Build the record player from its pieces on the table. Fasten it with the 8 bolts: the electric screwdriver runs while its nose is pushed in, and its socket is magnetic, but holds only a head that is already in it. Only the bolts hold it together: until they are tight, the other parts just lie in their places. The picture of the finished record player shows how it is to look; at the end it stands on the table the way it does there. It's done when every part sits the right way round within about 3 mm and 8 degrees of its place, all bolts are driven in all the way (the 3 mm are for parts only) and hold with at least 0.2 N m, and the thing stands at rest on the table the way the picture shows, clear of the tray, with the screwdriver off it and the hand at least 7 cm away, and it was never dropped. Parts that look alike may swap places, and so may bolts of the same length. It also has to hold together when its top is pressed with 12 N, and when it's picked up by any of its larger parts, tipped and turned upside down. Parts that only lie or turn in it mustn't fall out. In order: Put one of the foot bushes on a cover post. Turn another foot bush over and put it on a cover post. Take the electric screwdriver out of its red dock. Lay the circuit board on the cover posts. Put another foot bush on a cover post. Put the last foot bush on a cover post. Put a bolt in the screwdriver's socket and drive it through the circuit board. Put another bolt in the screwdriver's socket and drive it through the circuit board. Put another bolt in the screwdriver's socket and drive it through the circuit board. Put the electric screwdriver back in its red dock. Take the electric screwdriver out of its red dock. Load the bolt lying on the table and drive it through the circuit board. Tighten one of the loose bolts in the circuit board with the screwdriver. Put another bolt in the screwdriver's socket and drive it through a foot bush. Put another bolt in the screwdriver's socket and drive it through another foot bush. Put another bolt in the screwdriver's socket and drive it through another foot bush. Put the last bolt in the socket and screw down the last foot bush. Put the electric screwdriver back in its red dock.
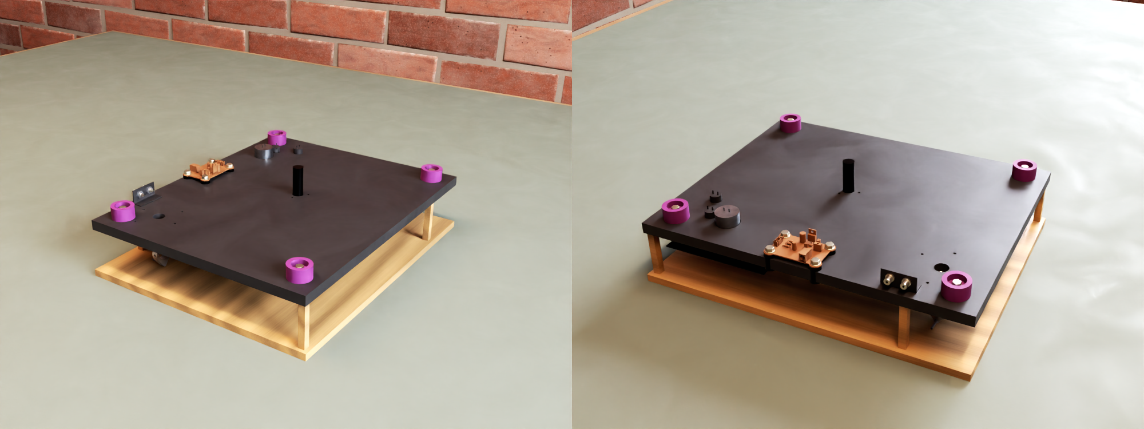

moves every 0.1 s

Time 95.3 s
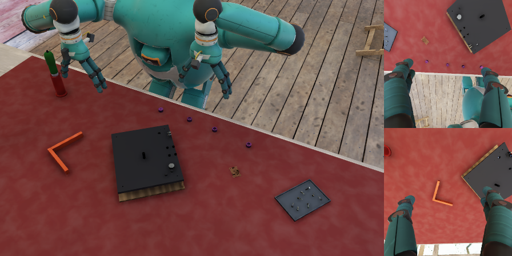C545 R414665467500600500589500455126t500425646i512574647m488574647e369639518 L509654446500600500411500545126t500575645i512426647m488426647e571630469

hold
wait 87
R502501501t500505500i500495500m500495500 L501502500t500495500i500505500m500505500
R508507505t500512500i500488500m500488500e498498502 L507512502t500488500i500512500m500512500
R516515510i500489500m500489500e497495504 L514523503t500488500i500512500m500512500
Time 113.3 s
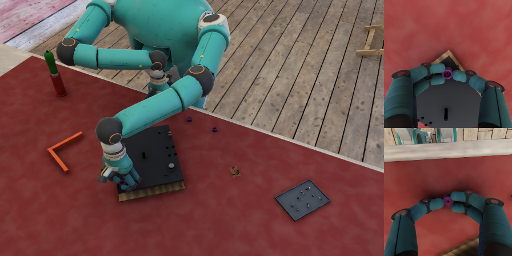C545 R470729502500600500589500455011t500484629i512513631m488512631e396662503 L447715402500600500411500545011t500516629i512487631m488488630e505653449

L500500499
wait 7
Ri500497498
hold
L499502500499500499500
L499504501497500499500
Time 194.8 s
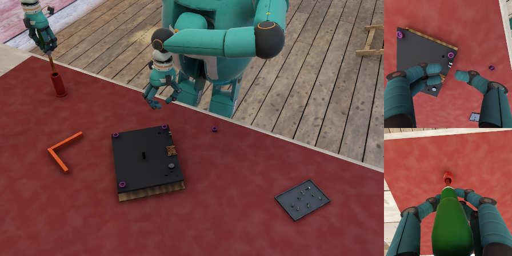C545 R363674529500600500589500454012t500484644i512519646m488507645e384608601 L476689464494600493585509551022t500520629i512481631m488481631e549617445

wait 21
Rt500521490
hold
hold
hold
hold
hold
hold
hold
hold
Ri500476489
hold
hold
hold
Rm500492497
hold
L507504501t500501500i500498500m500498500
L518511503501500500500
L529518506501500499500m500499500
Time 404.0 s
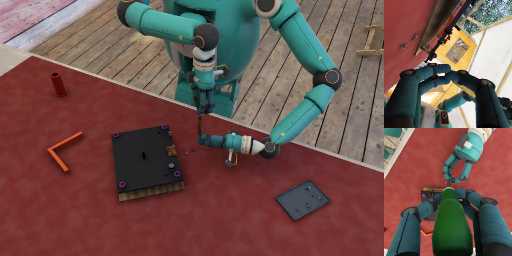C545 R507673444495600498538500407018t500483645i512521646m488514646e454622496 L506707443402500520488420442000t500504628i512496630m488497630e612669473

R488486506 L509500498t500509501i500492500m500491501
R477487511 L512501498497500499500t500506501i500495501m500494501
R464492517501500499500e457498508 L513502498489501496500
R455497521 L512503498481502493500
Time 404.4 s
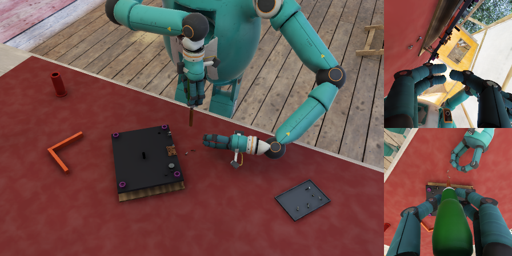C545 R497668449496600498538499407018t500483645i512521646m488514646e442620498 L511708442402504521485416448004t500511629i512490631m488490631e615667473

R452499523501500499500 L506504499472503490500e510478494
R452501524t500521490 L501506501466505488500
R452502524 L498505501464508487500
R452503523501500499500e454496527 L496506501465511486500
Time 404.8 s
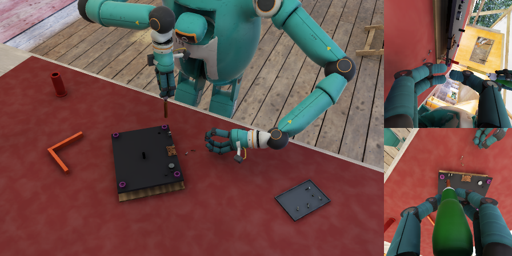C545 R476669460497600498538499407017t500483645i512521646m488514646e420623507 L512711442407530520468405494004t500511629i512490631m488490631e619657470

R453502522e456490530 L496505501466513486500
R453501522 L496505501467515486500
R453502524 L496506502469517486500
R453501524501500499500 L496506502470520486500
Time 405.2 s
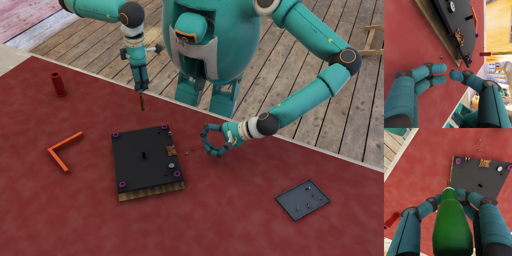C545 R455670470498600498538499407017t500483645i512521646m488514646e401622521 L510714443421558517455425548004t500511629i512490631m488490631e616645463

R453501523 L496506502471522485500
R453501522 L496506501473523485500
R453502521501500500500e475496540 L496506502475525485500
R454502521501500499500 L496507502477527484500
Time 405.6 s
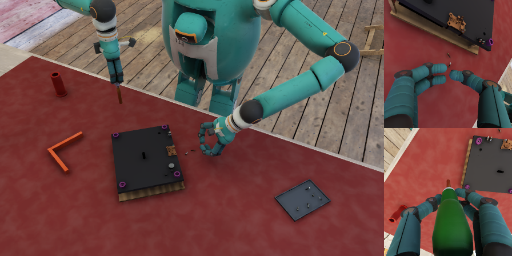C545 R434671480499600499538499407017t500483645i512521646m488514646e389622539 L509717444441580513468462587004t500511629i512490631m488490631e607636455

R454501521 L496507501479529483500
R457500519501500500500 L495507502481530483500
R465501516 L495507502483531483500e464495485
R475501511 L496507502485531482500
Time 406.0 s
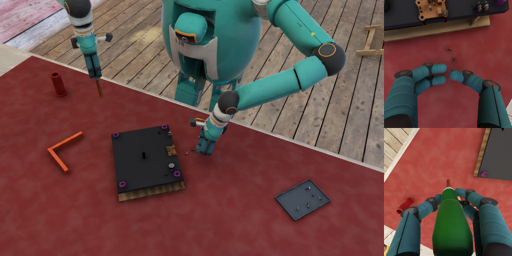C545 R415672489500600500538500408017t500483645i512521646m488514646e382620555 L508721444468595507507495600004t500511629i512490631m488490631e593634448

R488500506 L495507501488532482500
L495508501491530482500
L496506501494525485500
L498504501497518489500
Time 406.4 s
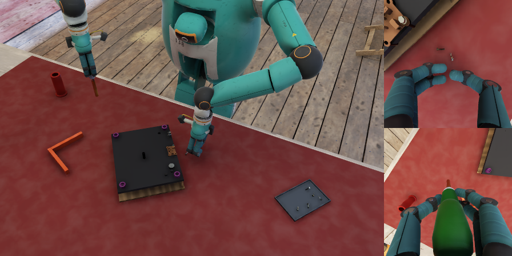C545 R412672490500600500538500408017t500483645i512521646m488514646e381620558 L506724445495600501549502587004t500511629i512490631m488490631e577633444

R500499500 L499502501499509495500
hold
L500500500500500500500
hold
hold
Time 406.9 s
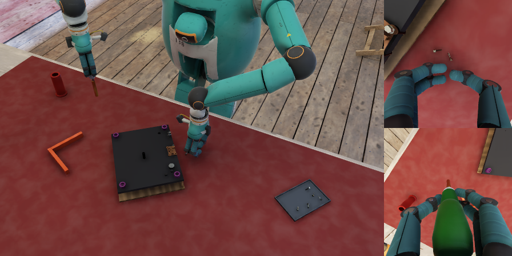C545 R412672490500600500538500407017t500483645i512521646m488514646e381620558 L506724445500600500556500583004t500511629i512490631m488490631e573633444

hold
hold
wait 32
L497502503500502500500t500502500i500498500m500498500
L491505507500504500500
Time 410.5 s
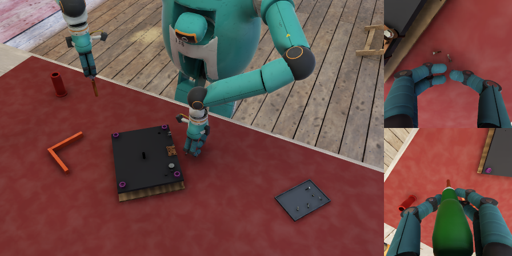C545 R412672490499600500538500407017t500483645i512521646m488514646e381620558 L505725446500600500558500582006t500512629i512489631m488489631e573634444

L487507510500506500500
L486508511500507500500
L489508508500506500500
L495507503
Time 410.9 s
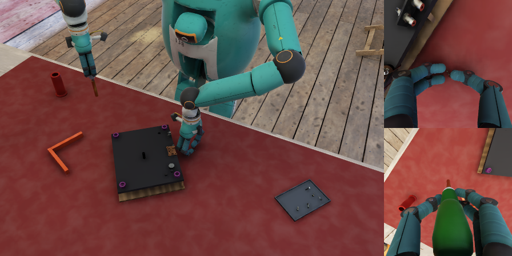C545 R412672490500600500538500407017t500483645i512521646m488514646e381620558 L500728449500600500565500576008t500513629i512488631m488488631e567637444

L499506501
L500506500
L500504500
R500499500
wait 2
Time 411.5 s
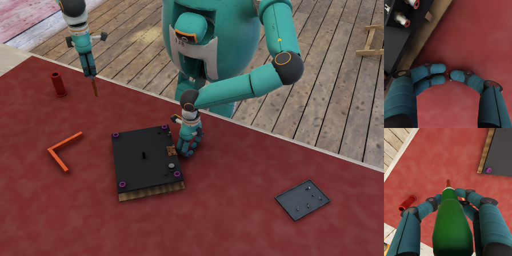C545 R412672490500600500538500407017t500483645i512521646m488514646e381620558 L500730449500600500565500576008t500513629i512488631m488488631e566638444

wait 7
Lt500495500i500505500m500505500
hold
Lt500495500i500505500m500505500
Lt500496500i500505500m500505500
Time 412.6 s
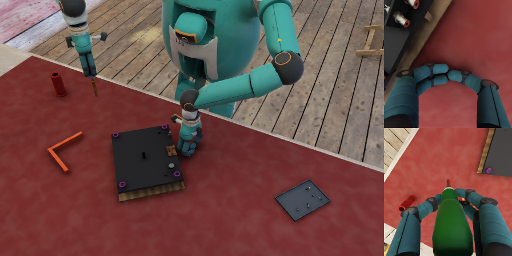C545 R412672490500600500538500407017t500483645i512521646m488514646e381620558 L500730449500600500565500576000t500508629i512493630m488493630e566638444

Lt500500499i500501500m500501500
Lt500497498i500503498m500503498
Lt500494496i500505497m500505497
L500498500t500493496i500506497m500506497
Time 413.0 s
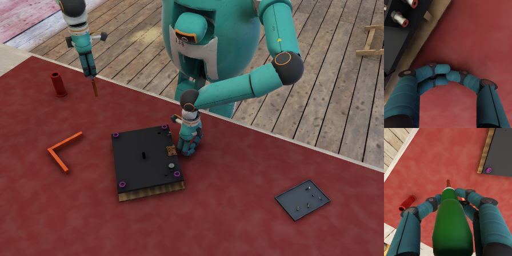C545 R412672490500600500538500407017t500483645i512521646m488514646e381620558 L500730450500600500565500576000t500505628i512496629m488496629e566638444

L500496500t500496498i500504499m500504499
L500493500t500496497m500504498
L501493500t500495497i500504498m500505498
Lt500494496
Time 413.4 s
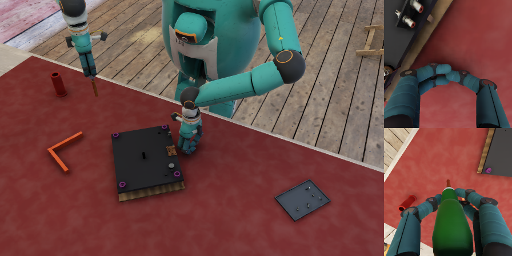C545 R412672490500600500538500407017t500483645i512521646m488514646e381620558 L500728449500600500565500576000t500505628i512497629m488496630e567637444

Li500505497m500506497
hold
hold
hold
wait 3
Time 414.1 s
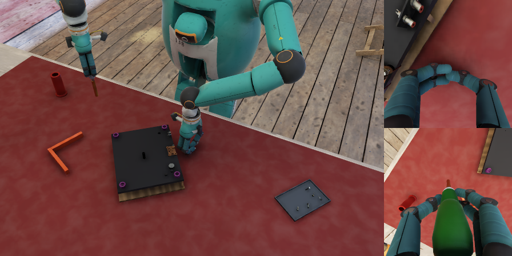C545 R412672490500600500538500407017t500483645i512521646m488514646e381620558 L500728449500600500565500576000t500505628i512498629m488496630e567637444

Li500504498
hold
hold
hold
Lt500494497
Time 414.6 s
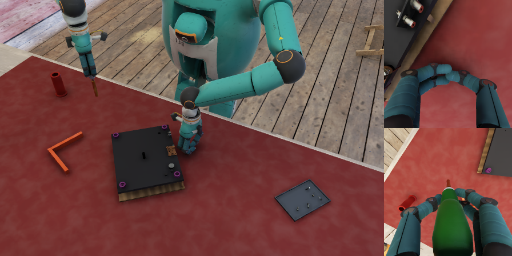C545 R412672490500600500538500407017t500483645i512521646m488514646e381620558 L500728449500600500565500576000t500505628i512498629m488496630e567637444

hold
hold
Lt500495497i500503498m500505497
Lm500504498
Lt500496498
